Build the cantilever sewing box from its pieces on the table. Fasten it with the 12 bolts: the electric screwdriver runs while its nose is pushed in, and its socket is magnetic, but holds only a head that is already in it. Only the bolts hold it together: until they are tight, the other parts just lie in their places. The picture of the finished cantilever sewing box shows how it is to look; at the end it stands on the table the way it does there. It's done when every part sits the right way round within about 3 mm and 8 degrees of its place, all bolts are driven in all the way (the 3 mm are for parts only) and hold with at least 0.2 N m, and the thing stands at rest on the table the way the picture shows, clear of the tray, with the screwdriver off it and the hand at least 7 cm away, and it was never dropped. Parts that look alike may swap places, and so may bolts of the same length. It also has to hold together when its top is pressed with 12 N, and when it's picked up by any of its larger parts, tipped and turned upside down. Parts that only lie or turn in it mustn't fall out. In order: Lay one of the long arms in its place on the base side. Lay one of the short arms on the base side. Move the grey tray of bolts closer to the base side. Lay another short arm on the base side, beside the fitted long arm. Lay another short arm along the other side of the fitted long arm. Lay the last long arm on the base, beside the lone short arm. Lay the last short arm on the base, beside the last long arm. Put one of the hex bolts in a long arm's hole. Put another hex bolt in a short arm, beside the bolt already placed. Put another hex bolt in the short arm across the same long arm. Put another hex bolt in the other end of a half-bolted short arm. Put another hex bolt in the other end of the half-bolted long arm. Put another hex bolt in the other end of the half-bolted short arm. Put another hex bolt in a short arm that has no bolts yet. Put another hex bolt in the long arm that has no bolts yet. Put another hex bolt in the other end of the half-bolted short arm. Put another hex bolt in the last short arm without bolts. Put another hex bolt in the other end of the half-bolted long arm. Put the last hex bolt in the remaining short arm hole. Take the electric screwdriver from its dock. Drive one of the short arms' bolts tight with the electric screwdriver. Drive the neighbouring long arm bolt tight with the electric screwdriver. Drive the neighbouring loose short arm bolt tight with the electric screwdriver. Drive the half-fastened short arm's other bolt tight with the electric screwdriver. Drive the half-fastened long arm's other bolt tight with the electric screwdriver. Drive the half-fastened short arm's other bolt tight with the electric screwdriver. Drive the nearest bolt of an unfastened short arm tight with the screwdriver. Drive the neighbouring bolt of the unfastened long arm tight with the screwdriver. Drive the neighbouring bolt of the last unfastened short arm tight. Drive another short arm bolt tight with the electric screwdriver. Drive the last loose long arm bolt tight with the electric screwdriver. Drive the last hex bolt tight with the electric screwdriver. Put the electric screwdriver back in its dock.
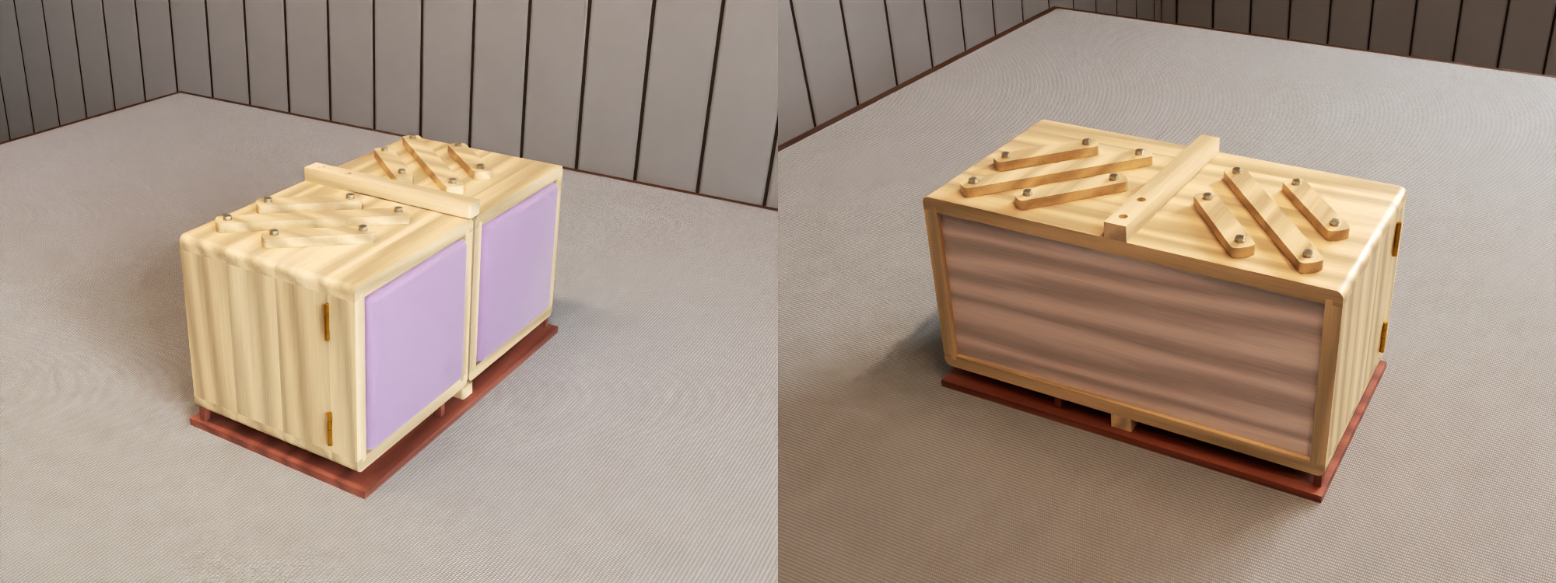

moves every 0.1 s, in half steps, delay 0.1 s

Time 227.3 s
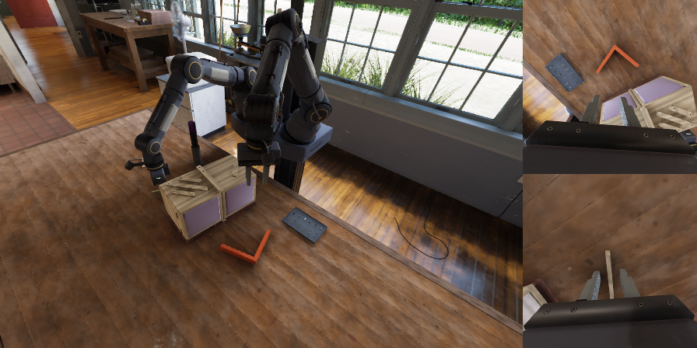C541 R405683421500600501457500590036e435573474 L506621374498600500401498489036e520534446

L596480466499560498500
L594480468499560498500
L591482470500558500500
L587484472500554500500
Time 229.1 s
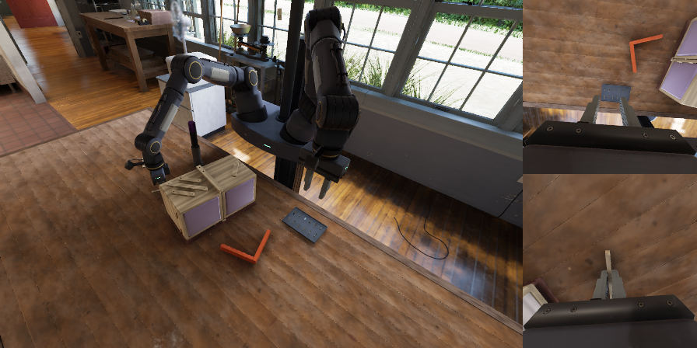C541 R405683421500600501457500590006e435573474 L543615361499600500422499563036e543530435

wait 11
R501492502 L494498511501500502500
R503480500499500498500 L481496524504500505500
R510462502496496495500 L463496543508500509500
R525446507492492491500 L442496561512500514500
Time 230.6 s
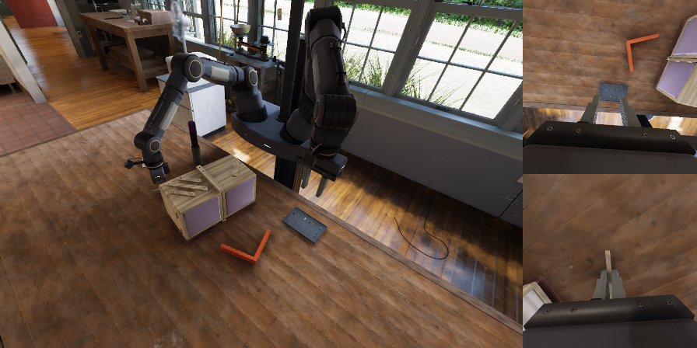C541 R406679421502600500456501590006e435571476 L539615365496600503422495563036e544528437

R545438511488490486500 L429496573513500518500
R563432514484488482500 L420498584514500519500
R570434516482486479500 L420500584516500521500e508488527
R570432516479484479500 L420500584517500520500
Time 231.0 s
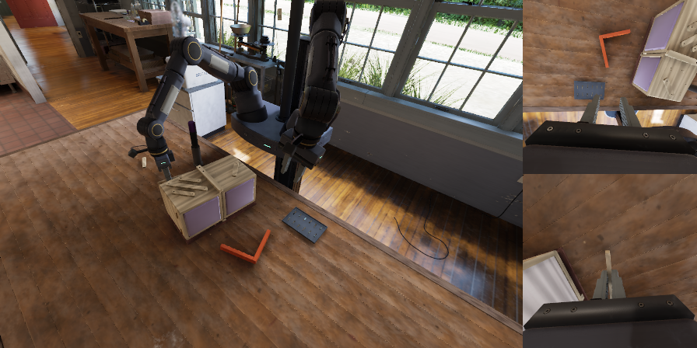C541 R417666423513599490449516585006e433557485 L524615380483598513424479562036e548525443

R570430519479484479500 L418496585517500520500
R572426519480484480500 L418494585518500521500
R572430519480486480500 L421494583516500521500
R574430517479486482500 L420496584516500521500
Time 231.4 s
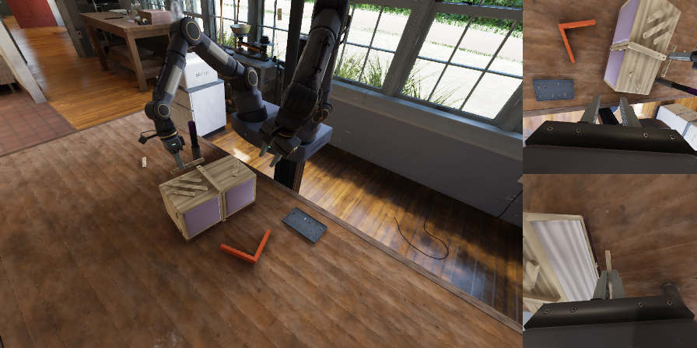C541 R432651427528593477444535575006e431547499 L507614397469592524428461558036e550523448

R572430519476486481500 L419496587516502521500e501494513
R568430517476486481500 L424498583516500521500
R569428514476486481500 L421498586518500521500
R569430514477486483500 L422498584518500521500
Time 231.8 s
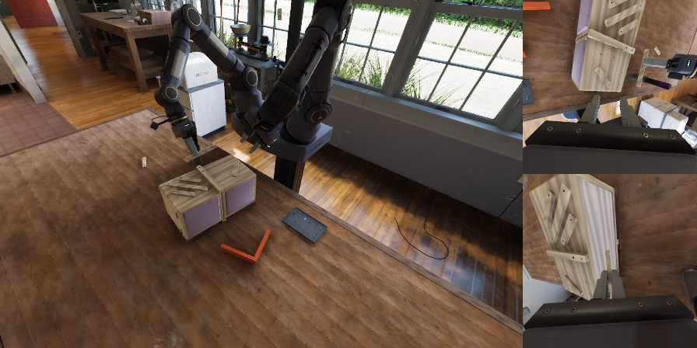C541 R446637430542584465443554561006e430540513 L490614415457583535435445553036e551522450

R567434516477488486500 L424496583516500521500
R559442515480490486500 L431494576513500518500e485500508
R549450513482492489500 L442494567512500516500
R533466511488494492500 L459496544508500512500
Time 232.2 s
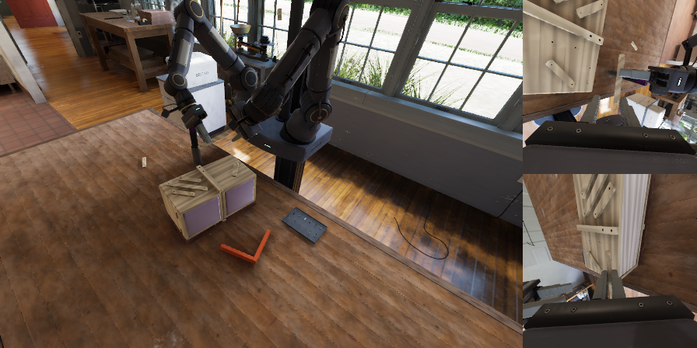C541 R459624433553573457444568548006e430537523 L475613431447573543443432546036e548522451

R521480506493496495500 L477498523507500508500
R511492504 L491498508
hold
hold
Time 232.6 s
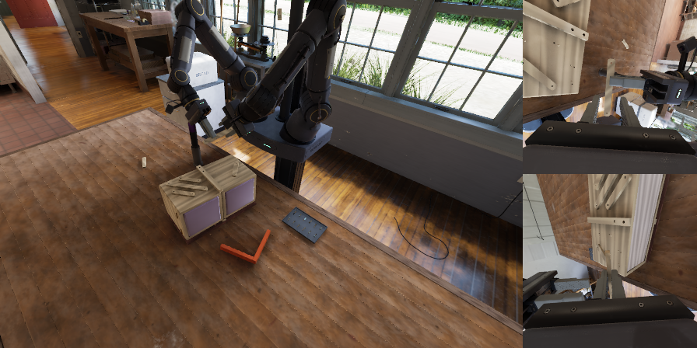C541 R461622433555571456445570545006e430537525 L472613434445570545446429544036e547523450

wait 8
L500502503
L492512509
L483524517
L476534521
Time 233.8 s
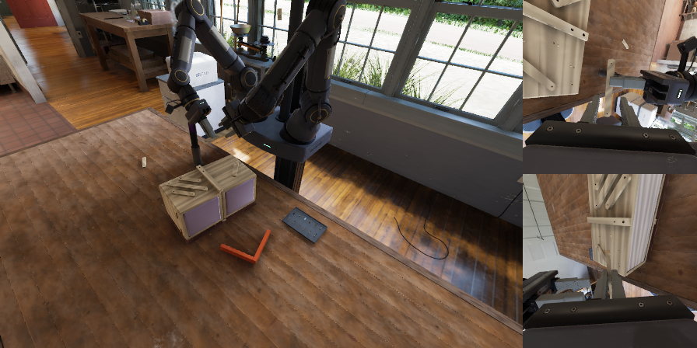C541 R461622433555571456445570545006e430537525 L470615435445570545446429544036e545523450

L475536520
L482524516
L488512511
L495506507500498500500
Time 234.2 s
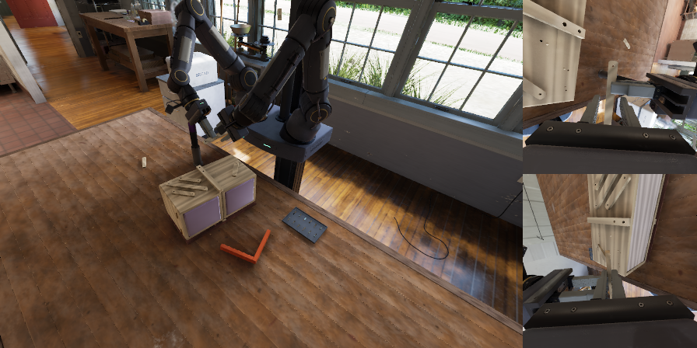C541 R461622433555571456445570545006e430537525 L466621438445570545446429544036e539525449

L498504504
hold
hold
L501498502500500500464
